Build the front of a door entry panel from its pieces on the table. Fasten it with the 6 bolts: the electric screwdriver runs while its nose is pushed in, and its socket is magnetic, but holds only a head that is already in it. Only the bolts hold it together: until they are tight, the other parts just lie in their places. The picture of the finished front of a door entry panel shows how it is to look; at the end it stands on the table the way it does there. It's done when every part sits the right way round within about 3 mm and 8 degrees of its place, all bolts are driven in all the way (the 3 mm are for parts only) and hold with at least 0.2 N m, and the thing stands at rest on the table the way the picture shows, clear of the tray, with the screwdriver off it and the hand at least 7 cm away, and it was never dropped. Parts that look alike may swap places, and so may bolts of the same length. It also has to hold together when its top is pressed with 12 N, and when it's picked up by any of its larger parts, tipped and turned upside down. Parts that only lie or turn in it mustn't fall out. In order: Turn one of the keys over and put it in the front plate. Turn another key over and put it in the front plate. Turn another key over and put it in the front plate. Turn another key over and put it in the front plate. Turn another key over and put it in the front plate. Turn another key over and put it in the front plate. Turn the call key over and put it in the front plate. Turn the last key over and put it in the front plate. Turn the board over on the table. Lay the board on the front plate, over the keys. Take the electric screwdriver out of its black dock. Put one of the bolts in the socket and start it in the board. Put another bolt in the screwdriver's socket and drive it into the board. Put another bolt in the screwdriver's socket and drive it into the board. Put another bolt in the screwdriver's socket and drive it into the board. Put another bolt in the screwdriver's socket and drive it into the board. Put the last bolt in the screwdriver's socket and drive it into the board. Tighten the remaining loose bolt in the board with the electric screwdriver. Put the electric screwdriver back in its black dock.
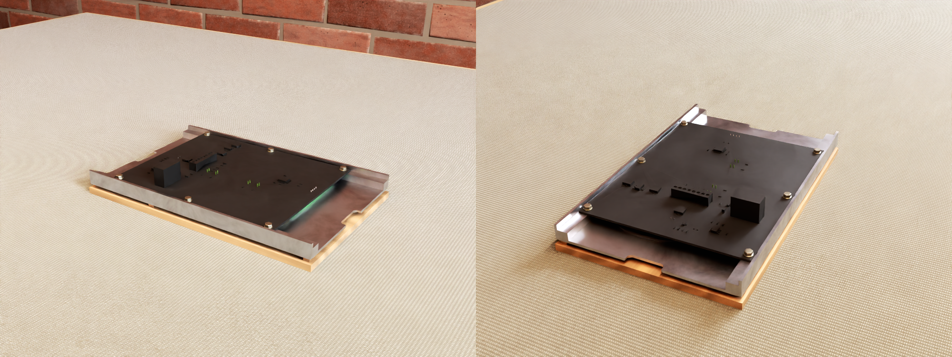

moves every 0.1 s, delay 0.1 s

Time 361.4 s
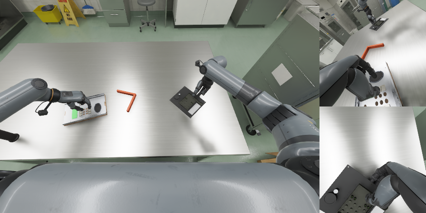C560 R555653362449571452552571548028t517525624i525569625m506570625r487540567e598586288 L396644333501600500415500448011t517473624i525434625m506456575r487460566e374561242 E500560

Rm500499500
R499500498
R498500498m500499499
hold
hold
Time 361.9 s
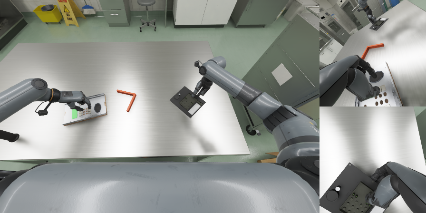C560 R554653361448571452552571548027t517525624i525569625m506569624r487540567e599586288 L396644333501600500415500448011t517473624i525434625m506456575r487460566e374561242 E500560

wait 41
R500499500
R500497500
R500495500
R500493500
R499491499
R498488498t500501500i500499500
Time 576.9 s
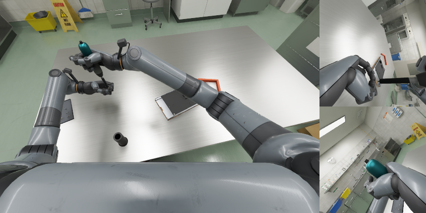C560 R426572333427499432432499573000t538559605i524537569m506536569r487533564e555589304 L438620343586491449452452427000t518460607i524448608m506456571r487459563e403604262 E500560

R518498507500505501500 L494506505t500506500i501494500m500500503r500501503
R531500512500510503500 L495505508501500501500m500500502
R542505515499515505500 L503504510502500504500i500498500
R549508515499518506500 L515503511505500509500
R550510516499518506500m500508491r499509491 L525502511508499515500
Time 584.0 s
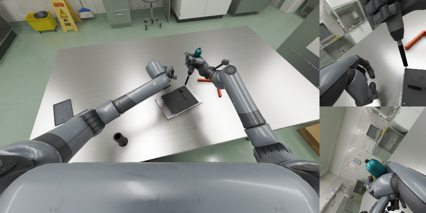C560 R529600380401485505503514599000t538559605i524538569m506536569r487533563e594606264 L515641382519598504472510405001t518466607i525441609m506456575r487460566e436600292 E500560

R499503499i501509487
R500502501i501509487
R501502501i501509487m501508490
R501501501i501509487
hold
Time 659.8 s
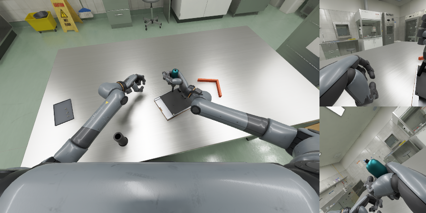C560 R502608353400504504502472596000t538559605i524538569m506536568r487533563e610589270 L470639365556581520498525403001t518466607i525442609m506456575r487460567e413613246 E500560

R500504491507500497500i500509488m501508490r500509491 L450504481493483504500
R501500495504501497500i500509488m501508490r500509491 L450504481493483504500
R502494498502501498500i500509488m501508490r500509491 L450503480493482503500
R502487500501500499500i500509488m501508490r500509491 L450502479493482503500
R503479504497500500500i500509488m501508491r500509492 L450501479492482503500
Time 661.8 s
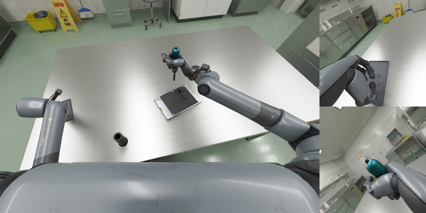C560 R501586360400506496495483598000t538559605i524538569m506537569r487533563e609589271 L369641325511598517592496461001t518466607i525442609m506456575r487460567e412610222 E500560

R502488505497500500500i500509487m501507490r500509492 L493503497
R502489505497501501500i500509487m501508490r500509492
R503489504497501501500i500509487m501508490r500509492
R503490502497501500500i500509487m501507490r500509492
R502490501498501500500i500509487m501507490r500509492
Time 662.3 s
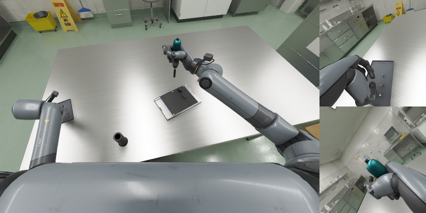C560 R502579363400504497496489599000t538559605i524538569m506537569r487533563e605594270 L367642324511598516592496461001t518466607i525442609m506456575r487460567e411610221 E500560

R501491501498502501500i500509487m501508490r500509492
R501492501497502501500i500509487m501508490r500509492
R502493501497502501500i500509487m501508490r500509492
R502493501498501501500i500509487m501507490r500509492
R502494500498501501500i500509487m501507490r500509492
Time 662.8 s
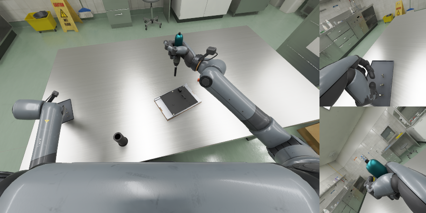C560 R503575364400501500500494600000t538559605i524538569m506537569r487533563e601599268 L367642324511598516592496461001t518466607i525442609m506456575r487460567e412610221 E500560

R501494500498502501500i500509487m501508490r500509492
R501495499i500509487m501508490r500509492
R501495499499501500500i500509487m501508491r500509492
R501496499498502501500i500509487m501507491r500509492
Ri500509487m501507490r500509492
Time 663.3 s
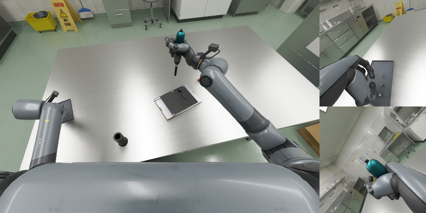C560 R504573364400499502502497600000t538559605i524538569m506537569r487533563e598602266 L367642324511598516592496461001t518466607i525442609m506456575r487460567e412610221 E500560

R500499499499501500500i500508487m501507490r500509492
Ri500508487m501507490r500509492
Ri500509487m501507490r500509492
R500499500500500500500i500509487m501507490r500509492
Ri500509487m501507490r500509492
Ri500509487m501507490r500509492
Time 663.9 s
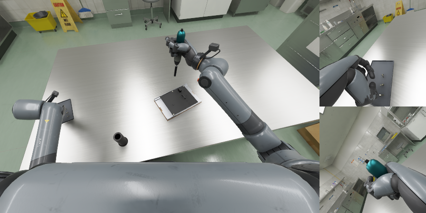C560 R504572364400498504504499600000t538559605i524538569m506537569r487533563e597604265 L367642324511598516592496461001t518466607i525442609m506456575r487460567e411610221 E500560

Ri500509487m501507490r500509492
Ri500509487m501507490r500509492
Ri500509487m501507490r500509492
Ri500509487m501508490r500509492
Ri500509487m501508490r500509492
Ri500509487m501507490r500509492
Ri500509487m501507490r500509492
Ri500509487m501507490r500509492
Ri500509487m501508490r500509492
Ri500509487m501508490r500509492
Ri500509487m501507490r500509492
Ri500509487m501507490r500509492
Ri500509487m501507490r500509492
Ri500509487m501508490r500509492
Ri500509487m501508490r500509492
Ri500509487m501507490r500509492
Ri500509487m501507490r500509492
Ri500509487m501508490r500509492
Ri500509487m501508490r500509492
Ri500509487m501508490r500509492
Ri500509487m501507490r500509492
Ri500509487m501507490r500509492
Ri500509487m501508490r500509492
Ri500509487m501508490r500509492
Ri500509487m501508490r500509492
Ri500509487m501507490r500509492
Ri500509487m501507490r500509492
Ri500509487m501508490r500509492
Ri500509487m501508491r500509492
Ri500509487m501508491r500509492
Ri500509487m501507490r500509492
Ri500509487m501507490r500509492
Ri500509487m501507490r500509492
Ri500509487m501507490r500509492
Ri500509487m501507490r500509492
Ri500509487m501507490r500509492
Ri500509487m501507490r500509492
Ri500509487m501507490r500509492
Ri500509487m501507490r500509492
Ri500509487m501507490r500509492
Ri500509487m501507490r500509492
Ri500509487m501507490r500509492
Ri500509487m501507490r500509492
Ri500509487m501507490r500509492
Ri500509487m501507490r500509492
Ri500509487m501507490r500509492
Ri500509487m501507490r500509492
Ri500509487m501507490r500509492
Ri500509487m501507490r500509492
Ri500509487m501507490r500509492
Ri500509487m501507490r500509492 L501504502
Ri500509487m501507490r500509492 L502510504500501500500
Ri500509487m501507490r500509492 L503513506
Ri500509487m501507490r500509492 L503513505500501500500
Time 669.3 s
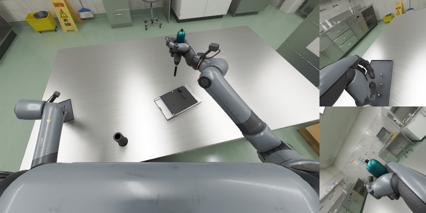C560 R504572364400498504504499600000t538559605i524538569m506537569r487533563e597604265 L367645326511598516591496460001t518466607i525442609m506456575r487460567e412611223 E500560

Ri500509487m501507490r500509492 L502512504
Ri500509487m501507490r500509492 L501510502
Ri500509487m501507490r500509492 L501508501
Ri500509487m501507490r500509491 L501506500
Ri500509487m501508490r500509491 L500504500
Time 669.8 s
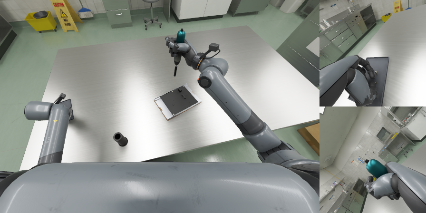C560 R504572364400498504504499600000t538559605i524538569m506537569r487533563e597604265 L368650327511598516591496459001t518466607i525442609m506456575r487460567e413612224 E500560

Ri500509487m501508490r500509492
Ri500509487m501508490r500509492
Ri500509487m501507490r500509492
Ri500509487m501507490r500509492
Ri500509487m501508490r500509492
Ri500509487m501508490r500509492 L500500499
Ri500509487m501508491r500509492
Ri500509487m501507491r500509492
Ri500509487m501507490r500509492
Ri500509487m501507490r500509492
Ri500509487m501507490r500509492
Ri500509487m501507490r500509492
Ri500509487m501507490r500509492 L499500499
Ri500509487m501507490r500509492
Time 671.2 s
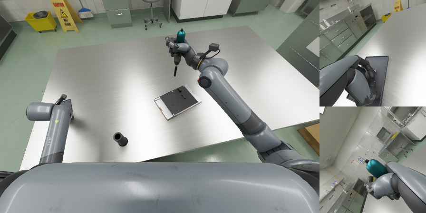C560 R504572364400498504504499600000t538559605i524538569m506537569r487533563e597604265 L368651327511598516591496459001t518466607i525442609m506456575r487460567e413612223 E500560

Ri500509487m501507490r500509492
Ri500509487m501507490r500509492
Ri500509487m501508490r500509492
Ri500509487m501508490r500509492
Ri500509487m501507490r500509492
Ri500509487m501507490r500509492
Ri500509487m501507490r500509492 L500502500
Ri500509487m501508490r500509492 L500503500
Ri500509487m501508490r500509492 L500503500
Ri500509487m501507490r500509492 L500502500
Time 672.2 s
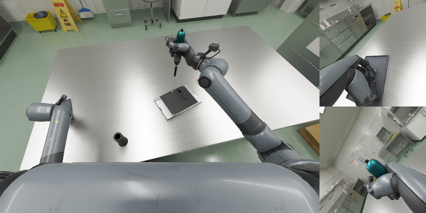C560 R504572364400498504504499600000t538559605i524538569m506537569r487533563e597604265 L368652327511598516591496459000t518466607i525442608m506456575r487460567e413612223 E500560

Ri500509487m501507490r500509492
Ri500509487m501507490r500509492
Ri500509487m501508490r500509492 Lt499500501i500499501
Ri500509487m501508490r500509492
Ri500509487m501508490r500509492 Li500500501
Ri500509487m501507490r500509492 Lt500499500i500501500
Ri500509487m501507490r500509492 Lt501496499i500504498m500500497r500500498
Ri500509487m501508490r500509492 Lr500500497
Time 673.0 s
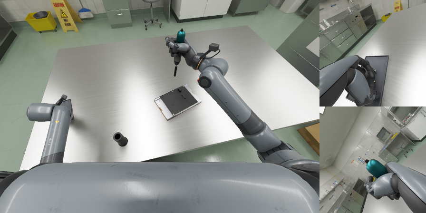C560 R504572364400498504504499600000t538559605i524538569m506537569r487533563e597604265 L368652327511598516591496459000t517465607i525442609m506456575r487460566e413612224 E500560

Ri500509487m501508490r500509492 L500502499m500500497r500500497
Ri500509487m501508490r500509492 Lt500498500i500502500m500500497r500500497
Ri500509487m501507490r500509492 Lm500500497r500500497
Ri500509487m501507490r500509492 L500501500t500498500m500500497r500500497
Ri500509487m501508490r500509492 Li500501500m500500497r500500497
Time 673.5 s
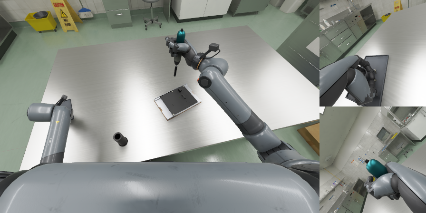C560 R504572364400498504504499600000t538559605i524538569m506537569r487533563e597604265 L368652327511598516591496459000t518461606i525446607m506456570r487460561e414612223 E500560

Ri500509487m501508491r500509492 Lt500498500i500502500m500500497
Ri500509487m501508491r500509492 L500499500m500500497r500499498
Ri500509487m501507490r500509492 L500497500m500500497e496498499
Ri500509487m501507490r500509492 L499493500t500497499i500502499r500499499
Ri500509487m501507490r500509492 L499491500i500503499r500499499
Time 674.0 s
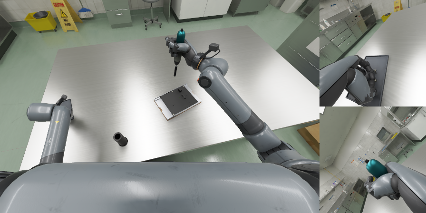C560 R504572364400498504504499600000t538559605i524538569m506537569r487533563e597604265 L368651327511598516591496459000t518460607i525447608m506456565r487459558e413611223 E500560

Ri500509487m501507490r500509492 L500494499
Ri500509487m501507490r500509492
Ri500509487m501507490r500509492 Lm500500501
Ri500509487m501507490r500509492 Lr500500501
Ri500509487m501507490r500509492 L500499500
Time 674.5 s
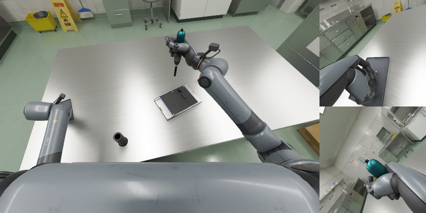C560 R504572364400498504504499600000t538559605i524538569m506537569r487533563e597604265 L368649327511598516591496459000t518459606i524447608m506456565r487458558e412611223 E500560

Ri500509487m501507490r500509492
Ri500509487m501507490r500509492 Li500503498
Ri500509487m501507490r500509492 L500500500
Ri500509487m501507490r500509492
Ri500509487m501507490r500509492
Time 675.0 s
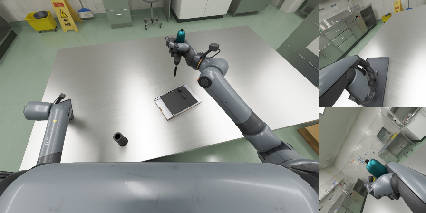C560 R504572364400498504504499600000t538559605i524538569m506537569r487533563e597604265 L368649327511598516591496459000t517459606i524447608m506456565r487458558e412611223 E500560

Ri500509487m501507490r500509492
Ri500509487m501507490r500509492
Ri500509487m501507490r500509492
Ri500509487m501507490r500509492
Ri500509487m501507490r500509492
Ri500509487m501507490r500509492
Ri500509488m501507490r500509492
Ri500509488m501507490r500509492
Ri500509487m501507490r500509492
Ri500509487m501507490r500509492
Ri500509487m501507490r500509492 Lt501498500
Ri500509487m501507490r500509492
Ri500509487m501507490r500509492
Ri500509487m501507490r500509492
Ri500509487m501507490r500509492
Ri500509487m501507490r500509492
Ri500509487m501507490r500509492
Ri500509487m501507490r500509492
Ri500509487m501507490r500509492
Ri500509487m501507490r500509492
Ri500509487m501507490r500509492
Ri500509487m501507490r500509492
Ri500509487m501508490r500509492
Ri500509487m501508490r500509492
Ri500509487m501507490r500509492
Ri500509487m501507490r500509492
Ri500509487m501507490r500509492
Ri500509487m501507490r500509492
Ri500509487m501508490r500509492
Ri500509487m501508490r500509492
Ri500509487m501507490r500509492
Ri500509487m501507490r500509492
Ri500509487m501507490r500509492
Ri500509487m501507490r500509492
R500499499i500509487m501508490r500509492 L500498500
R496499497501498501500i500509487m501508490r500509492 L503492500
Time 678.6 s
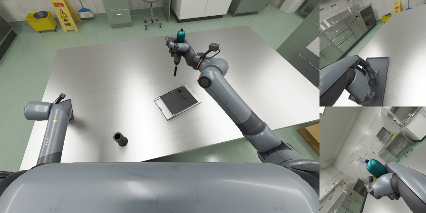C560 R504572364400498504504499600000t538559605i524538569m506537569r487533563e597604265 L368649327511598516591496459000t518459607i524447608m506456565r487458558e412611223 E500560

R492498495502497502500i500509487m501507490r500509492 L507486501
R490498494503496502500i500509487m501507490r500509492 L511486500503501499500i500504497
R487499493502496502500i500509487m501507490r500509492 L514489500507502498500
R485499492502496502500i500509487m501508490r500509492 L516491500510502497500
R482498490502496502500i500509487m501508490r500509492 L517492502512502496500
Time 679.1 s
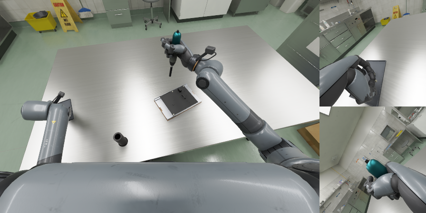C560 R497572360400492496496494600000t538559605i524538569m506537569r487533563e597602268 L375642328515595527590498457000t518459607i524447608m506456565r487458558e415612220 E500560

R481497489502495502500i500509487m501507490r500509492 L518494502512503495500
R479497488502495501500i500509487m501507490r500509492 L520495502512504495500
R479498489502495501500i500509487m501507490r500509492 L521495502513505494500
R479499489502495501500i500509487m501508490r500509492 L521495501513505494500e512498483
R479499489502495500500i500509487m501508490r500509492 L521494501512505493500
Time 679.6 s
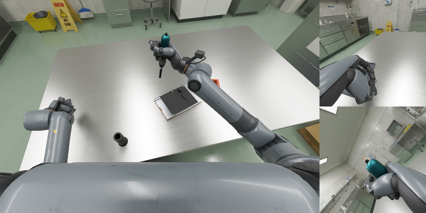C560 R487571354401489487488491599000t538559605i524538569m506537569r487533563e595602271 L385639330525586545587500450000t518459607i524448608m506456565r487458558e423612211 E500560

R478498490502495500500i500509487m501507490r500509492 L522494502511505493500
R477498491501495500500i500509487m501507490r500509492 L522495503510505492500
R477499490501495499500i500509487m501507490r500509492 L522496503510506492500
R477499489501495499500i500509487m501508490r500509492 L521496502510507491500
R478499489501495499500i500509487m501508490r500509492 L521496502509507491500
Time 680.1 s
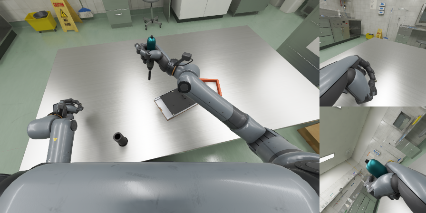C560 R473570347403489477478489597000t538559605i524538569m506537569r487533563e590603276 L399636332544569557580498440000t518459607i524448608m506456565r487458558e427610205 E500560

R478499490501495499500i500508487m501507490r500509492 L522495503508506490500
R478499490501495499500i500508487m501507490r500509492 L523495504507506490500
R478499490501494499500i500509487m501507490r500509492 L522494504507507490500
R478500491501494498500i500509487m501508490r500509492 L521494504506507489500
R477500491500494498500i500509487m501508490r500509492 L521494504505506489500
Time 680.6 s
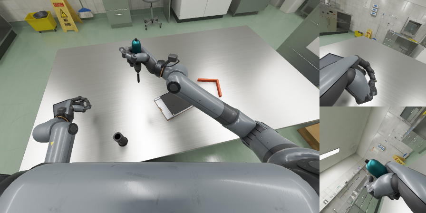C560 R462570342406490467469488594000t538559605i524538569m506537569r487533563e585601283 L411633334561553559572493431000t518459607i524448608m506456565r487458558e423607202 E500560

R477500491500494498500i500509487m501507490r500509492 L521495505504506489500
R478499491501494498500i500509487m501507490r500509492 L521495505504506488500
R477499491500494497500i500509487m501507490r500509492 L520495505504506488500
R477499492500493497500i500509487m501508490r500509492 L519495504503506488500
R478499492500493497500i500509487m501508490r500509492e492481522 L519495504502505487500e484493504
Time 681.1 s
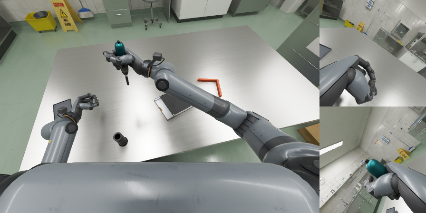C560 R448570337411493455456489589000t538559605i524538569m506537569r487533563e579597292 L424629337578532554561482422000t518459607i524448608m506456565r487458558e416605203 E500560

R480500493500493497500i500509487m501507490r500509492 L519495505501505487500
R481501494500493497500i500509487m501507490r500509492 L519495505501505487500
R483501496500494497500i500509487m501507490r500509492 L519494505501504486500
R484500497499494497500i500509487m501508490r500509492 L518494505501504486500
R486500497499494497500i500509487m501508490r500509492 L517494504500504486500
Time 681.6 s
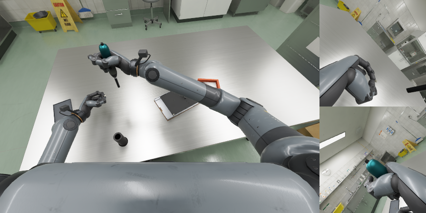C560 R439571333416495445446493584000t538559605i524538569m506537569r487533563e572591299 L433626340587511548549471418000t518459607i524448608m506456565r487458558e411604207 E500560

R487501496500494497500i500509487m501507490r500509492 L516494504500504485500
R488500496500495497500i500509487m501507490r500509492 L516495504499503485500
R490499497499495497500i500509487m501507490r500509492 L516494503499502485500
R492500498499495497500i500509487m501508490r500509492 L513495502499502487500
R493500498500496498500i500509487m501508490r500509492 L510496503499501489500
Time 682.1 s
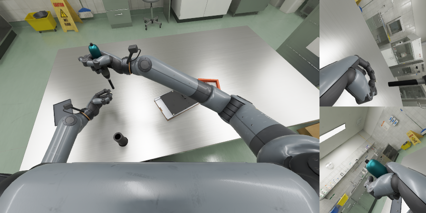C560 R433572331423497437437497578000t538559605i524538569m506537569r487533563e564591302 L442622342589487544535458416000t518459607i524448608m506456565r487458558e413607210 E500560

R495500498500497498500i500509487m501507490r500509492 L507496502499501491500
R497500498500497498500i500509487m501507490r500509492 L505496501499501492500
R498500499500497498500i500509487m501507490r500509492 L504496501499501495500
R498499500500497498500i500509487m501508490r500509492 L504496501499500497500
Ri500509487m501508490r500509492 L502497500
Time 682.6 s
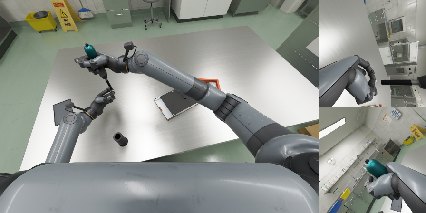C560 R431572331427499432432500573000t538559605i524538569m506537569r487533563e561590302 L445619343587477543528452417000t518459607i524448608m506456565r487458558e415609212 E500560

Ri500509487m501507490r500509492
Ri500509487m501507490r500509492
R501499499501500500500i500509487m501507490r500509492
Ri500509487m501508490r500509492
Ri500509487m501508490r500509492
Ri500509487m501507490r500509492
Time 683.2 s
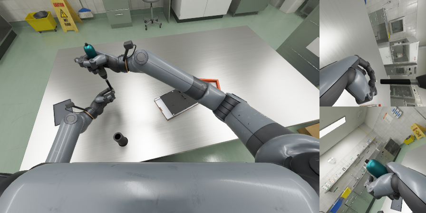C560 R431572331427499432432499573000t538559605i524538569m506537569r487533563e561590302 L444619343587477543529452417000t518459607i524448608m506456565r487458558e415609212 E500560

Ri500509487m501507490r500509492 Li500503498
Ri500509487m501507490r500509492
Ri500509487m501508490r500509492
Ri500509487m501508490r500509492
Ri500509487m501507490r500509492
Ri500509487m501507490r500509492
Ri500509487m501508490r500509492
Ri500509487m501508490r500509492 L499497499501501498500
Ri500509487m501507490r500509492 L498494497501501497500
Ri500509487m501507490r500509492 L498493497501501497500
Ri500509487m501507490r500509492 L500494499
Ri500509487m501508490r500509492 L501495500
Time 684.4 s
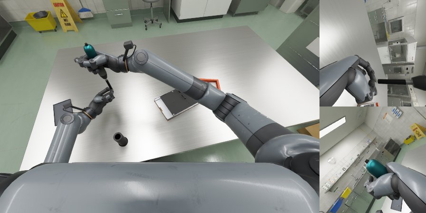C560 R431572331427499432432499573000t538559605i524538569m506537569r487533563e561590303 L444617342587473542526452416000t518459607i524448608m506456565r487458558e416609211 E500560

Ri500509487m501508490r500509492 L501497500
Ri500509487m501507490r500509492 L500498500
Ri500509487m501507490r500509492
Ri500509488m501508490r500509492
R500500500i500509488m501508490r500509492 Lt502498500
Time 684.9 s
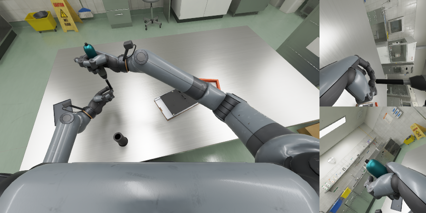C560 R431572331427499432432499573000t538559605i524538569m506537569r487533563e561590303 L444616342587473542526452416000t518459607i524448608m506456565r487458558e415609211 E500560

Ri500509487m501507490r500509492
Ri500509487m501507490r500509492
Ri500509487m501507490r500509492
Ri500509487m501508490r500509492 L501498499
Ri500509487m501508490r500509492 L501498499500500501500
Ri500509487m501507490r500509492 L501499500499500503500
Ri500509487m501507490r500509492 L501499500497499505500
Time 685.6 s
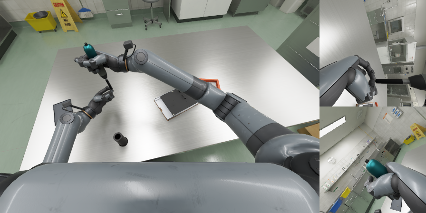C560 R431572331427499432432499573000t538559605i524538569m506537569r487533563e561590303 L444616342587475542527452416000t518459607i524447609m506456565r487458558e414608211 E500560

Ri500509487m501507490r500509492 L501499500496499507500
Ri500509487m501508490r500509492 L500498500496500508500
Ri500509487m501508490r500509492 L499498500496500508500
Ri500509487m501507490r500509492
Ri500509487m501507490r500509492
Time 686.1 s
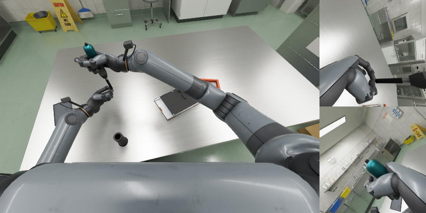C560 R431572331427500432432499573000t538559605i524538569m506537569r487533563e561590303 L444616342589489544533450420000t518459607i524447609m506456565r487458558e408604211 E500560

Ri500509487m501507490r500509492
Ri500509487m501508490r500509492
Ri500509487m501508490r500509492
Ri500509487m501507490r500509492 L500499499499500501500
Ri500509487m501507490r500509492 L500499499499498502500e499499498
Ri500509487m501507490r500509492
Ri500509487m501508490r500509492
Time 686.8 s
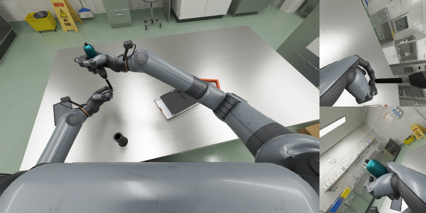C560 R431572331427500432432499573000t538559605i524538569m506537569r487533563e561589303 L444616342589490545535450421000t518459607i524447609m506456565r487458558e408604210 E500560

Ri500509487m501508490r500509492
Ri500509487m501507490r500509492
Ri500509487m501507490r500509492
Ri500509487m501508490r500509492
Ri500509487m501508490r500509492 L501500500501502498500t501499499
Ri500509487m501507490r500509492 L501502500503505494500
Ri500508487m501507490r500509492 L500503501504509491500
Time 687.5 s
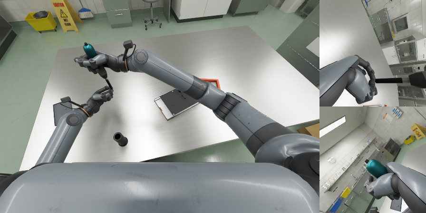C560 R431572331427500432432499573000t538559605i524538569m506537569r487533563e561589303 L444616342590484541528451418000t518459607i524447608m506456565r487458558e406603211 E500560

Ri500509487m501508490r500509492 L499502502504514490500
Ri500509487m501508490r500509492 L499500501504514492500
Ri500509487m501507490r500509492 L499499500502509496500
Ri500509487m501507490r500509492 L500499499501504499500
Ri500509487m501508490r500509492 L501498499500502500500
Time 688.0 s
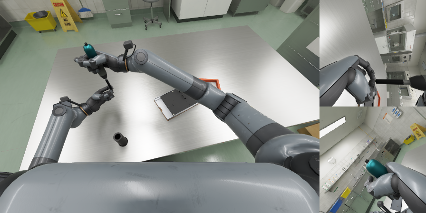C560 R431572331427499432432499573000t538559605i524538569m506537569r487533563e561590302 L444616342593473525510453412000t518459607i524448608m506456565r487458558e408607218 E500560

Ri500509487m501508490r500509492
Ri500509487m501507490r500509492 L501498500499500501500
Ri500509487m501507490r500509492 L501499500499499504500
Ri500509487m501508490r500509492 L500498500498499507500
Ri500509487m501508490r500509492 L500498499497500508500
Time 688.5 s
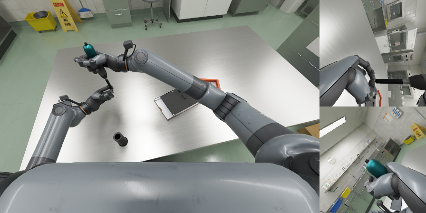C560 R431572331427499432432499573000t538559605i524538569m506537569r487533563e561590303 L444616342594479525512451413000t518459607i524448608m506456565r487458558e405605218 E500560

Ri500509487m501507490r500509492 L499498499497500509500
Ri500509487m501507490r500509492 L500498500498500507500
Ri500509487m501508490r500509492
Ri500509487m501508490r500509492 L500499500500500501500
Ri500509487m501507490r500509492 L500499499
